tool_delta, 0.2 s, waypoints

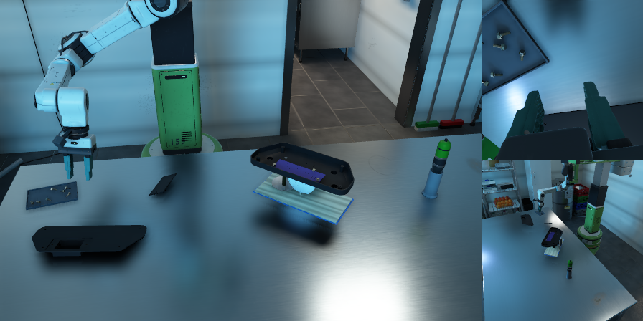R -478 749 1061, -7 98 -21, 100 6 -2, 44. Base. Camera 844, 0 55 84, 100 0 0

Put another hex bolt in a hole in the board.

R503450517500500520500
